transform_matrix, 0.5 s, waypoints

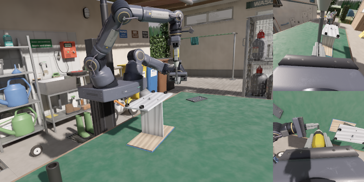R 465 67 372, 0 0 -100, 36 -93 0, 33. L 462 78 227, 34 -92 -19, -94 -35 0, 1. Base. Camera 929 -908 436, -61 76 -23, 79 61 -7
right matrix: 0.932 0.362 0.001 0.465 0.362 -0.932 0.001 0.067 0.002 0.000 -1.000 0.372; gripper: 0.033
left matrix: 0.068 -0.938 0.339 0.462 -0.180 -0.346 -0.921 0.078 0.981 0.002 -0.192 0.227; gripper: 0.001
base: 0.000 0.000 0.000

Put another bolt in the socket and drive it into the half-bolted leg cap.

right matrix: 0.740 0.672 -0.001 0.465 0.672 -0.740 -0.003 0.067 -0.002 0.002 -1.000 0.373; gripper: 0.000
left matrix: 0.068 -0.938 0.339 0.461 -0.178 -0.346 -0.921 0.078 0.982 0.002 -0.190 0.227; gripper: 0.000
